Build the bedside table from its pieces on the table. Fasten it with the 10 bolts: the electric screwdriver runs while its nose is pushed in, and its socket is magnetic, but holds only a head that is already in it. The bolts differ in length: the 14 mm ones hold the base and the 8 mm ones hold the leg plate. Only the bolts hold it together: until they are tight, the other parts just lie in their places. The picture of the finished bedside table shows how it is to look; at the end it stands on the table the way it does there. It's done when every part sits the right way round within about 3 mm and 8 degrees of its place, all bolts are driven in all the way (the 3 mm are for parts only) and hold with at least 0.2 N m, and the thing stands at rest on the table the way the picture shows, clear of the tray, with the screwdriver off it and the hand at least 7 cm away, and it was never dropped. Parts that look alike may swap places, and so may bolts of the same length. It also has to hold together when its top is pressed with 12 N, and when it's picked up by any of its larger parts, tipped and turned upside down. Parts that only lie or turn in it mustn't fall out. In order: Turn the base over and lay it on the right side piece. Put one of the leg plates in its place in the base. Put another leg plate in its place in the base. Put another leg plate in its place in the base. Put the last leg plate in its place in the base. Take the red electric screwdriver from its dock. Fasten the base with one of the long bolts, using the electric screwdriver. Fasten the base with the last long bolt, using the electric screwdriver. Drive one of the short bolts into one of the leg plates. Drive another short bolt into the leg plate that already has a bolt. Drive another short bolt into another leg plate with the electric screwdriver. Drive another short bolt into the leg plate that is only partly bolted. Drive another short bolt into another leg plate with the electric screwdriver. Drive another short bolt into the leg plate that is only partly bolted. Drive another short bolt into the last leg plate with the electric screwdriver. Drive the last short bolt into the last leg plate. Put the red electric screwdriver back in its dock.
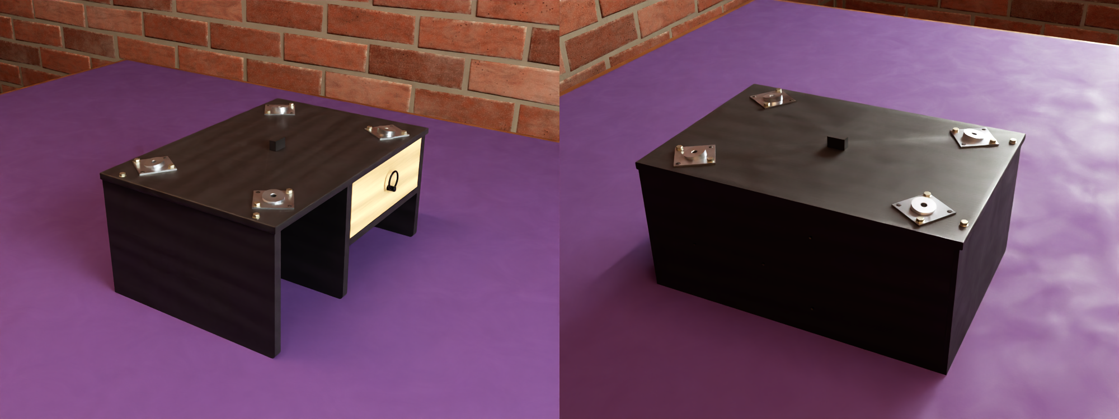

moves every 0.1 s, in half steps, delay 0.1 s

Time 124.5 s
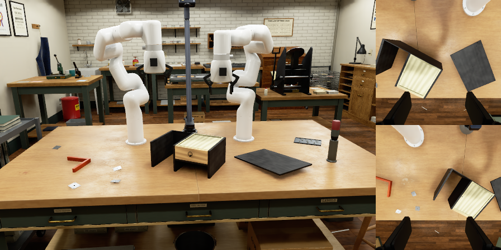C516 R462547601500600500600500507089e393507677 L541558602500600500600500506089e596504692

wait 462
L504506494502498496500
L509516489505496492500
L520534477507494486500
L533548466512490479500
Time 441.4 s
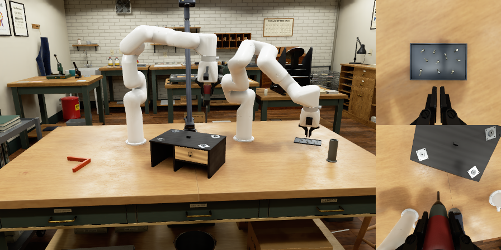C516 R525561627497600500401497514036e429502666 L671626653510597523592500460006e572517638

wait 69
L504500504498496500500
L509500509492492501500
L521504518484484503500
L534508531474474504500
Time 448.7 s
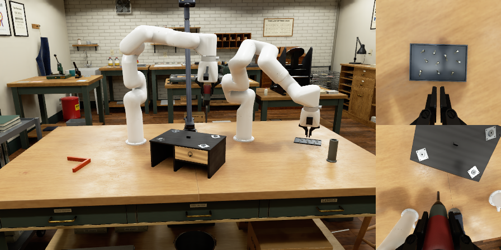C516 R525561627497600500401497514036e429502666 L672627653509597521593499463006e574516639

L539512539469468508500
L539514541469468508500
L532518532473474506500
L522520522482482505500
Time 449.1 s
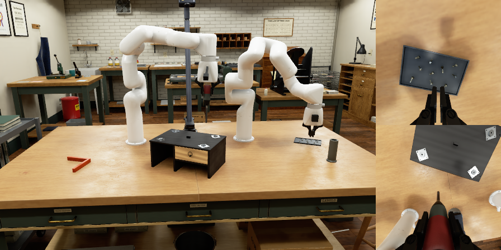C516 R525561627497600500401497514036e428502666 L679629661502600502599499484006e591511647

L513520509490490501500
L504516504496496500500
L498510502
hold
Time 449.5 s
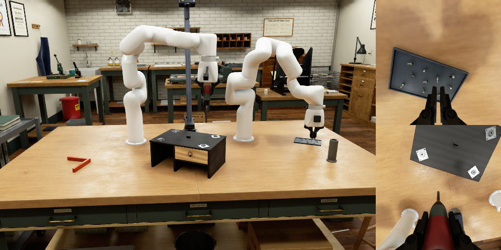C516 R525561627497600500401497514036e429502666 L683633664499600492600500493006e600511650

L500502498
hold
L500500500
hold
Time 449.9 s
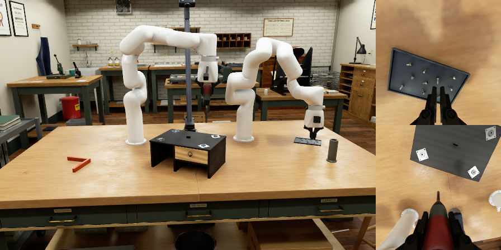C516 R525561627497600500401497514036e429502666 L683634664500600493600500493006e600511649

hold
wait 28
L500508500
L498516500
L498518500
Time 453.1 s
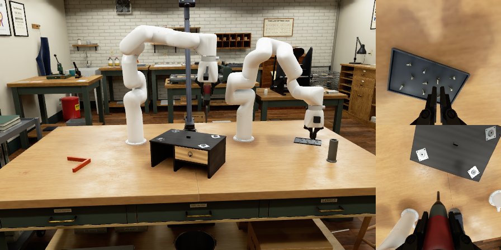C516 R525561627497600500401497514036e429502666 L683635664500600492600500493006e601511649

L500516500
L502512500
L500508500
L500506502
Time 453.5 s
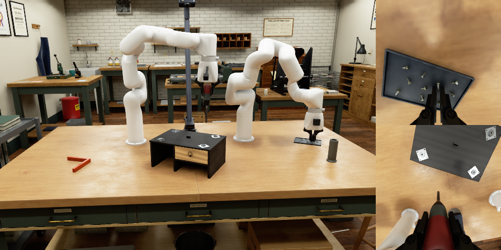C516 R525561627497600500401497514036e429502666 L682638664500600493600500493006e603513648

L500506502
L500504504
L500504506
L499504510
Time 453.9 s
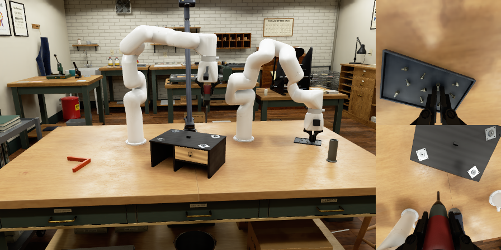C516 R525561627497600500401497514036e429502666 L682639664500600492600500493006e604513647

L499504510
L499504510
hold
L497504508
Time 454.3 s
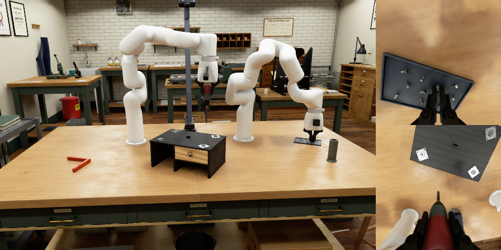C516 R525561627497600500401497514036e429502666 L683639666500600492600500493005e604513648

L498504506500500500495
hold
L498504506
hold
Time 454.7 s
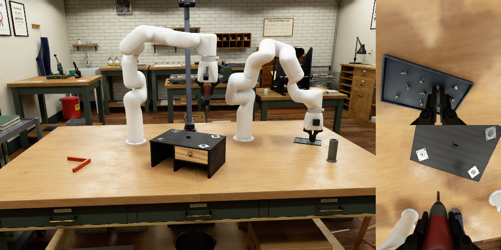C516 R525561627497600500401497514036e429502666 L683639666500600492600500493003e604513648

L498504504
hold
hold
hold
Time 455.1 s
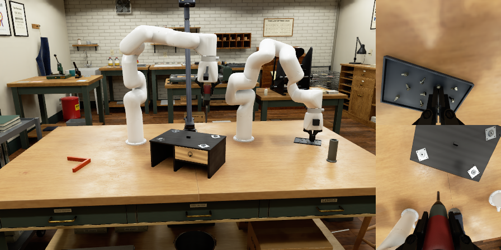C516 R525561627497600500401497514036e429502666 L683639667500600492600499493002e604513648

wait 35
L496500502
L496492500
L496480496500504502500
L493466481502514504500
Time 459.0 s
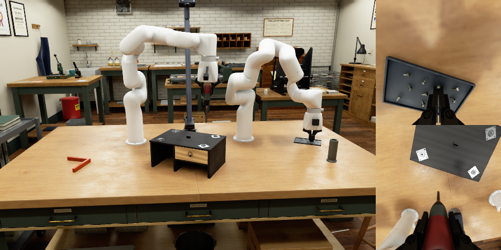C516 R525561627497600500401497514036e429502666 L682638667500600492600500493002e604512649

L485460465502526506500
L472462442501542510500
L463466427501556514500
L458468419501562516500
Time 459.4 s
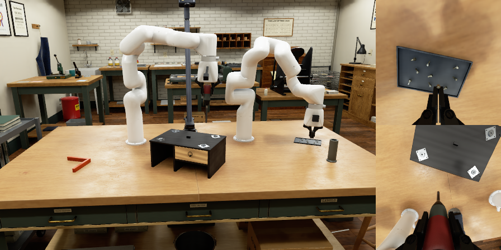C516 R525561627497600500401497514036e429502666 L679630659494600493596504474002e597509653

L454468418499562518500
L452470416495564518500
L448474420493564518500
L446474422491562519500
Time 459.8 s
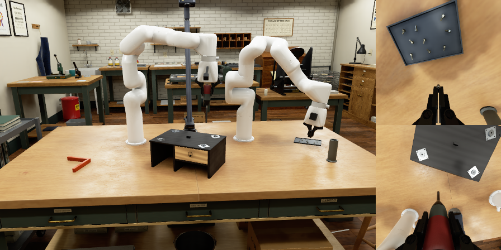C516 R525561627497600500401497514036e429502666 L668623639479598499569514429002e592506659

L444474424491562519500
L439476429488562521500
L435478435486560521500
L432480445484558523500
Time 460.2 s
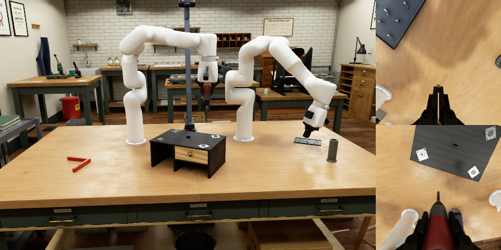C516 R525561627497600500401497514036e429502666 L656619624468595504531514406002e592505660

L430482447480558523500
L427486450480556523500
L425486454478556524500
L423486458476556526500
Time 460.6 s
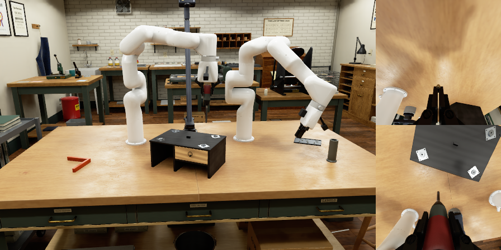C516 R525561627497600500401497514036e429502666 L641615613455589508487503401002e592506659

L424486464474552526500
L416486466472552526500
L416486470472552526500
L416488474470552528500
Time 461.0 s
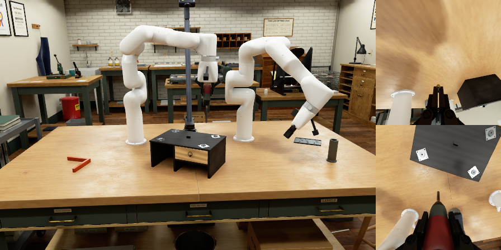C516 R525561627497600500401497514036e429502666 L624612604444582513449478416002e591506658

L421490480468548528500
L421490486466544530500
L417490490464546529500
L418492492464544529500
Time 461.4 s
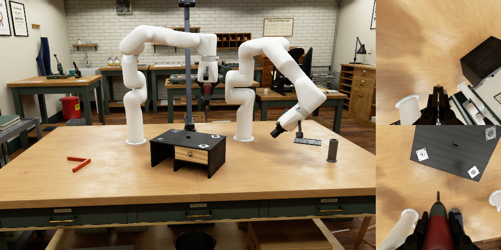C516 R525561627497600500401497514036e429502666 L603609599432571518430445454002e589506658

L418494498464542529500
L419494504462540531500
L423492508459538533500
L423492512457538533500
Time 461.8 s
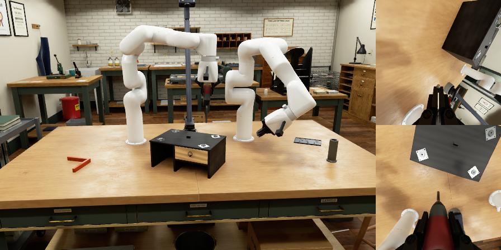C516 R525561627497600500401497514036e429502666 L585607599424560522437422496002e588506658

L425494512458536531500
L427494517455532533500
L426496525455530535500
L426498531453530535500
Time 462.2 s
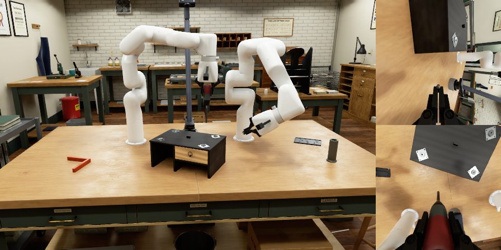C516 R525561627497600500401497514036e429502666 L570606602417550526458415533002e587505659

L427500535453528535500
L429502535451526534500
L431504535449524534500
L435506539449522534500
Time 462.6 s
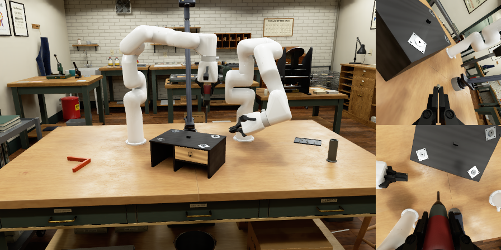C516 R525561627497600500401497514036e429502666 L554605609412537528491427568002e586505660

L439508544451518536500
L445508544451516536500
L447508544453516535500e481506483
L451508538462512527500
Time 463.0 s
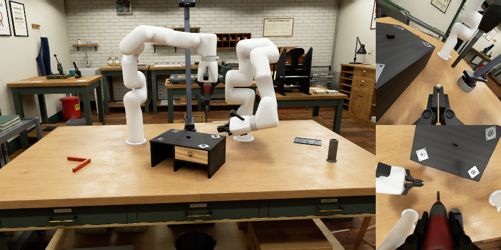C516 R525561627497600500401497514036e429502666 L539607620407522531521464591002e583506657

L460506529475508518500
L473504518485504509500
L487502509
L494500504
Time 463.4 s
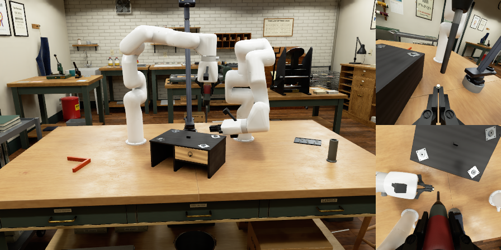C516 R525561627497600500401497514036e429502666 L532609625407517532529482594002e581506656

L498500500500500500500
L500500500
hold
hold
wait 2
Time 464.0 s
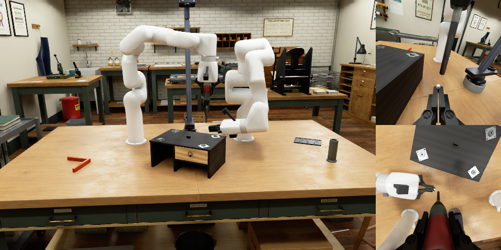C516 R525561627497600500401497514036e429502666 L531609626407517532529483594002e581506657

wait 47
L498498502
L492496503
L488492503
L488490503
L490492503
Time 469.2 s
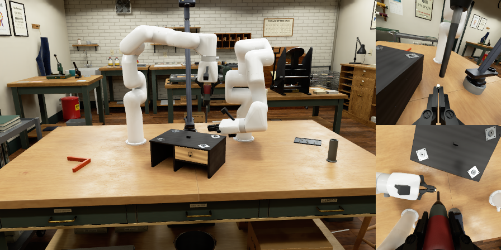C516 R525561627497600500401497514036e429502666 L530608626407517532530483594002e581506658

L490494505
L494492502
L498492500
L500494500
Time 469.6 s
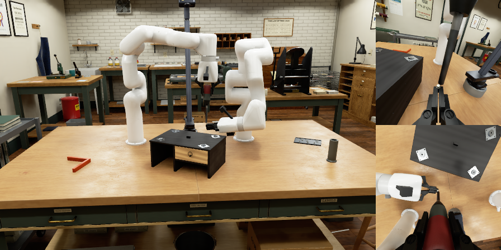C516 R525561627497600500401497514036e429502666 L528606627407517532529483594002e582505661

L500496500
L500496500
hold
hold
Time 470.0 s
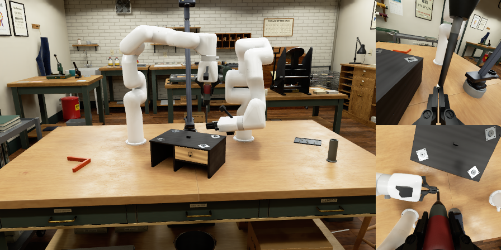C516 R525561627497600500401497514036e429502666 L528605627407517532529483594002e582504662

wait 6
L500496500
hold
L500496500
hold
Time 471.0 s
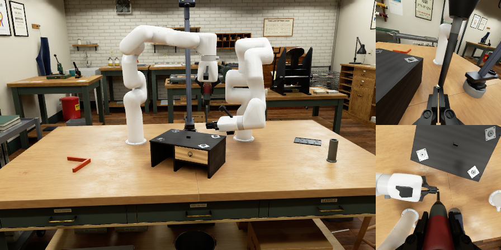C516 R525561627497600500401497514036e429502666 L528605627407517532529483594002e582504663

L500496500
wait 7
L500498502
hold
L502500504
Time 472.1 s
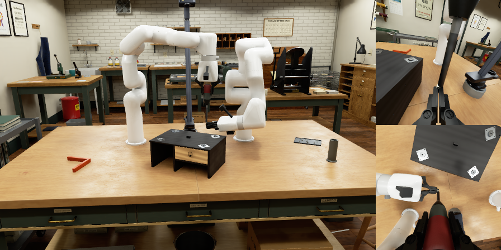C516 R525561627497600500401497514036e429502666 L528605627407517532529483594002e583504663

L502498506
R500504500500476500500 L502498504496500502500
R500502502500438500500 L500500500488500503500
R500502502500414500500 L498500498486500505500
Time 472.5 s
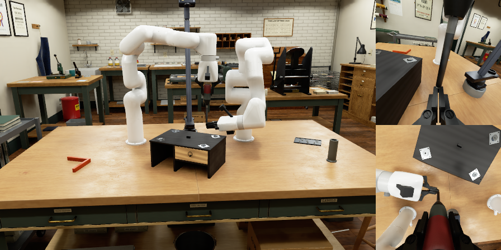C516 R526561627497600500400497501036e428502666 L528605628407518532529485594002e583504664

R500502504500402502500 L498498498485502507500
R500502504500398500500 L498498498486500505500
R500500504500392500500 L500500498488500503500
R500498504500394500500 L500498498492500503500
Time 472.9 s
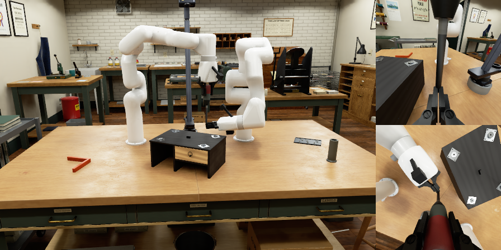C516 R525561628498600498427497431036e427502667 L527605628406518530530497595002e583504664

R498500504498392500500
R496500504498390500500
R496500502500390500500 L498498500
R498500498500432500500
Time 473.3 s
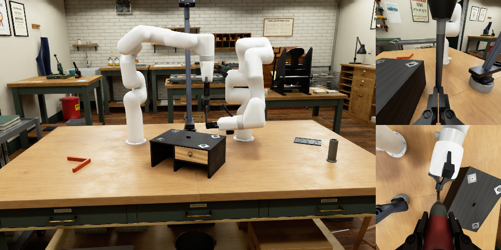C516 R524561629501600497512497401036e424502668 L527605627406518529530500595002e583504664

R502500498500496500500 L500496500
R502500500498522500500
R500502500498514500500
hold
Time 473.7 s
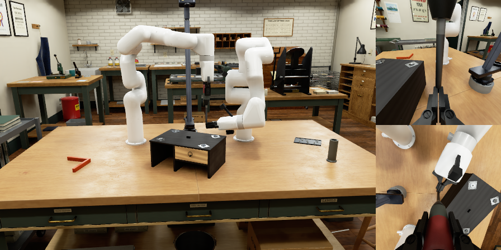C516 R525561629501600497511497401036e425502668 L527604627406518530530500595002e583504665

R500502498
hold
hold
hold
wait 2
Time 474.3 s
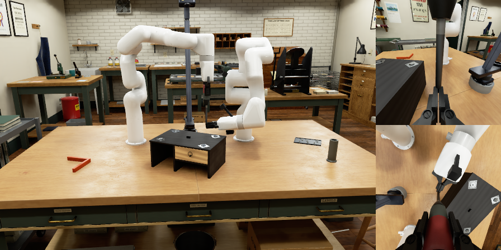C516 R525561629501600498510497401036e425502668 L527604627406518529530500595002e583504665

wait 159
L500498502500500500514
L500498502500500500504
hold
R498492500 L508502497
R496480498 L521502494
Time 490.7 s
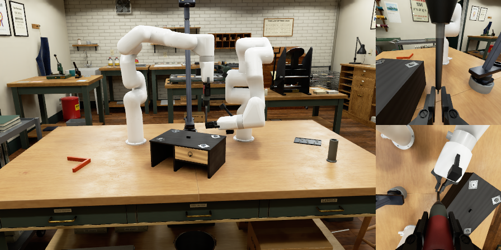C516 R524562629501600498510498401036e425502668 L527604627406518529530500595010e584504665

R483470487 L537502487504498498500
R464468475 L550502478510496495500
R441470457 L563508469521492486500
R428480448502500498500 L565514465534488476500
